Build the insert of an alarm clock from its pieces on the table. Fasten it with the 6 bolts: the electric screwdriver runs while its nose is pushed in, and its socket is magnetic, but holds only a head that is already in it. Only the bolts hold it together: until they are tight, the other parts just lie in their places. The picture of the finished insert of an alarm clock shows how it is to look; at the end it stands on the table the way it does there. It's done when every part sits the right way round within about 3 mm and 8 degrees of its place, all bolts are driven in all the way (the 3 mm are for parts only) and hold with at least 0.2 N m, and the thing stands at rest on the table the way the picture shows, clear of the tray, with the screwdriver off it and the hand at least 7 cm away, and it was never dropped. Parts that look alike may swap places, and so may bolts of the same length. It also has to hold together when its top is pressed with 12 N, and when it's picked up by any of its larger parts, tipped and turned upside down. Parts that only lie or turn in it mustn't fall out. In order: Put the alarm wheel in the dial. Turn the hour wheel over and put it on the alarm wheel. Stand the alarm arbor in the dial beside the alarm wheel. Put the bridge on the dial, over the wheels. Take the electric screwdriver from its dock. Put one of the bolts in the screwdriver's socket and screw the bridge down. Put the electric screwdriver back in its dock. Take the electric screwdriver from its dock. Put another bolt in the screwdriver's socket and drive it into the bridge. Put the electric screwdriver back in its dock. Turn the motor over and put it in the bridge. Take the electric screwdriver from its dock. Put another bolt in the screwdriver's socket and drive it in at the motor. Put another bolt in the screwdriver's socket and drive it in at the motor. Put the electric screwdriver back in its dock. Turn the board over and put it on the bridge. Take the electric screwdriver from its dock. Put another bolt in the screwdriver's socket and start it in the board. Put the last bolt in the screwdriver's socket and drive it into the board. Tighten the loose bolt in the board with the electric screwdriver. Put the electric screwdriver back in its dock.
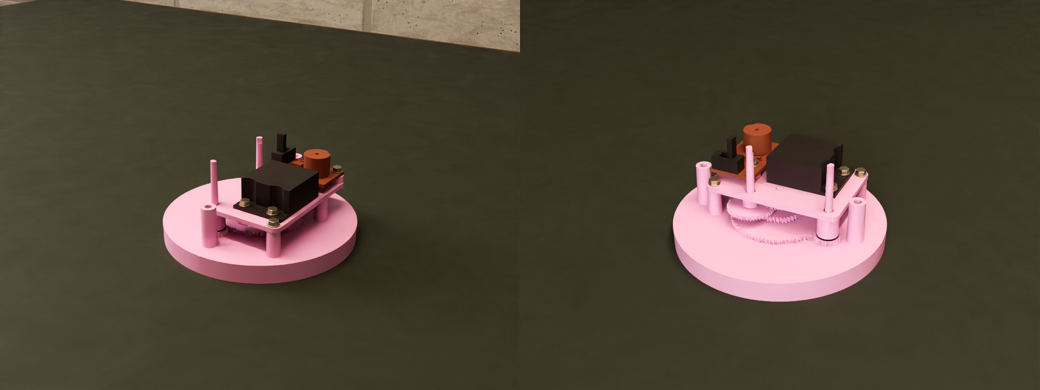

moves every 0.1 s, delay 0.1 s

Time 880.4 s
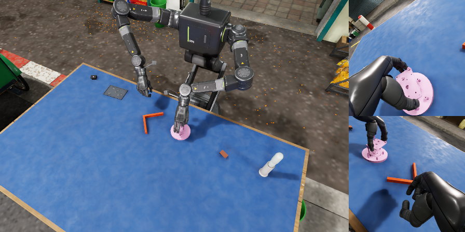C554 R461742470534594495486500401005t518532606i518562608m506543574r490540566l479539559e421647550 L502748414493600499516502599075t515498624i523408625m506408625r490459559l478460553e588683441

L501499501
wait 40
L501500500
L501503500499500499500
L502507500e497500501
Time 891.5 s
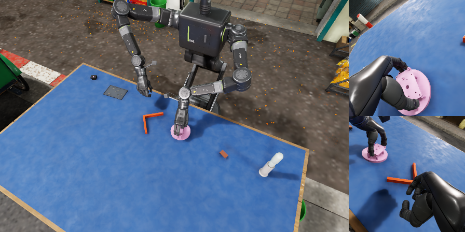C554 R461742470534594495486500401005t518532606i518562608m506543574r490540566l479539559e421647550 L502755414494600499516502599075t515498624i523408625m506408625r490459559l478460553e586686442

hold
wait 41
L501500501
L501501500
L501502500
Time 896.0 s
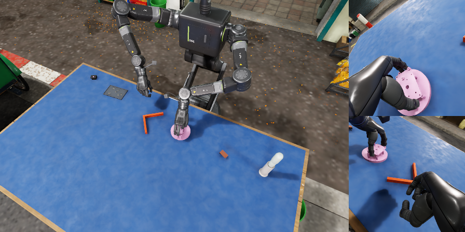C554 R461742470534594495486500401005t518532606i518562608m506543574r490540566l479539559e421647550 L502755414494600499516502599075t515498624i523408625m506408625r490459559l478460553e586686442

L501501500
L501501500
L501501500
L501501501
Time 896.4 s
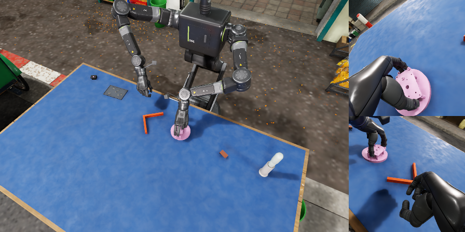C554 R461742470534594495486500401005t518532606i518562608m506543574r490540566l479539559e421647550 L502756413494600499516502599075t515498624i523408625m506408625r490459559l478460553e586687442

L501501501
hold
L501500500
L501500500
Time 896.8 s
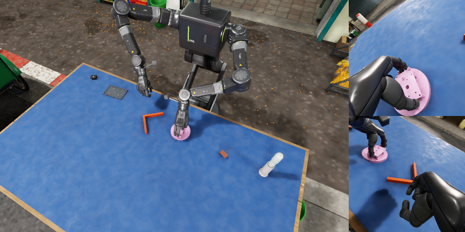C554 R461742470534594495486500401005t518532606i518562608m506543574r490540566l479539559e421647550 L502757413494600499516502599075t515498624i523408625m506408625r490459559l478460553e586687442

hold
hold
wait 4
Lt500495500m500503500
Lt500498500i500501500m500501500
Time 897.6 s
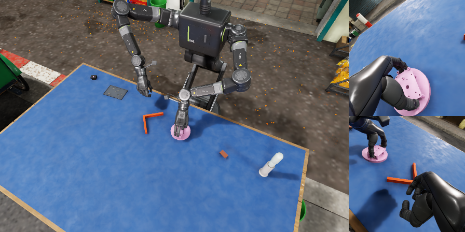C554 R461742470534594495486500401005t518532606i518562608m506543574r490540566l479539559e421647550 L502757413494600499516502599075t515498624i523408625m506408625r490459559l478460553e586687442

Lt500501500i500499500m500499500
Lt500501500i500498500
Lt500502500i500498500m500498500
Lt500502500i500497500m500497500
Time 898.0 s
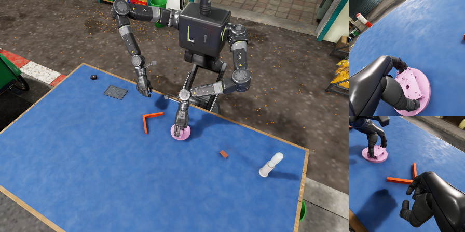C554 R461742470534594495486500401005t518532606i518562608m506543574r490540566l479539559e421647550 L502757413494600499516502599079t515500624i523406625m506407625r490459559l478460553e586687442

Lt500505500i500495500m500495500r500500501l500500501
Lt500505500i500495500m500495500r500501503l500501503
Lr500501505l500501504
Lr500501505l500501504
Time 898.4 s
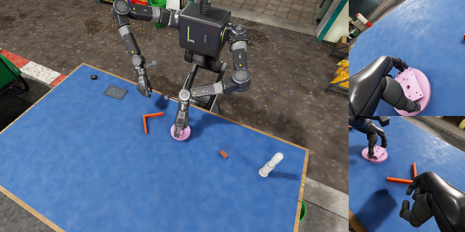C554 R461742470534594495486500401005t518532606i518562608m506543574r490540566l479539559e421647550 L502757413494600499516502599090t515506624i523400625m506401625r490459562l478461556e586687442

Ll500500503
L500500501r500500502
L500499501
L501495501
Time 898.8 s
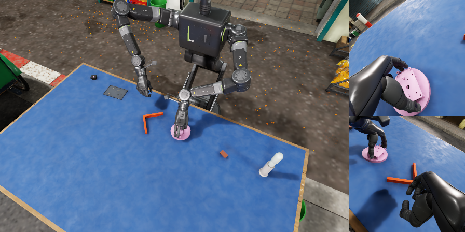C554 R461742470534594495486500401005t518532606i518562608m506543574r490540566l479539559e421647550 L502757413494600499516502599091t515506624i523400625m507401625r490460566l478461559e586687442

L501489500
L500485500
L500482501
L501478501e501487498
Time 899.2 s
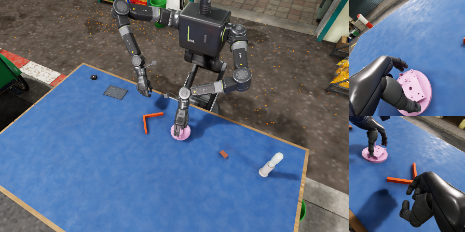C554 R461742470534594495486500401005t518532606i518562608m506543574r490540566l479539559e421647550 L502752413494600499516502599091t515506624i523400625m507401625r490460566l478461559e587685442

L501474500
L501477501l500500501
L501482501
L501490500
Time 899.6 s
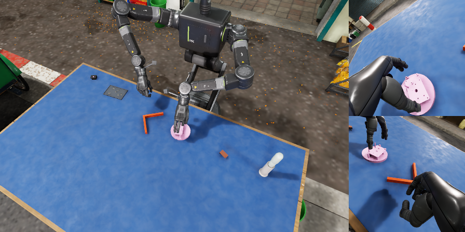C554 R461742470534594495486500401005t518532606i518562608m506543574r490540566l479539559e421647550 L502742413494600499516502599091t515506624i523400625m506401625r490460566l478461560e588680441

hold
hold
L501499501
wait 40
B500502500
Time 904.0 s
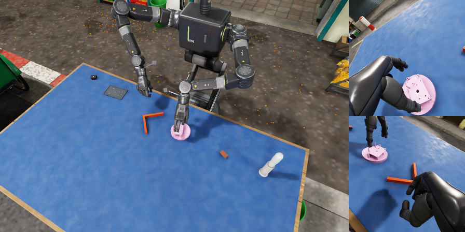C554 R461742470534594495486500401005t518532606i518562608m506543574r490540566l479539559e421647550 L502742413494600499516502599091t515506624i523400625m506401625r490460566l478461560e588680441

B501509500
B503521500
B505532499
R505498497500499501500 B506542499
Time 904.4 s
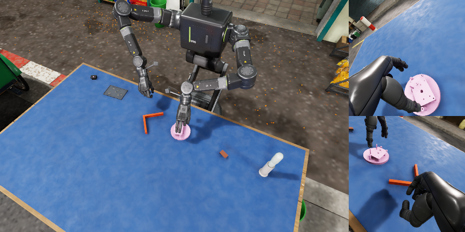C554 R467742465534594495486500401005t518532606i518562608m506543574r490540566l479539559e428647545 L508742409494600499516502599091t515506624i523400625m506401625r490460566l478461560e595680436

B507550499
R501499501 B508557499
B509561499
B509563499
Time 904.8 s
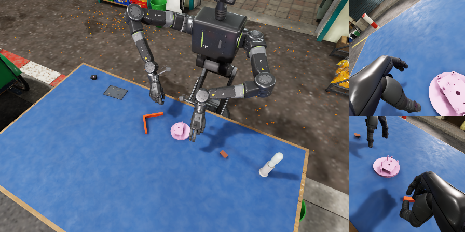C554 R487742450533594495486500401005t518532606i518562608m506543574r490540566l479539559e447647531 L528742394494600499516502599091t515506624i523400625m506401625r490460566l478461560e614680421

B509563499
B508560499
B508557499
B507552499
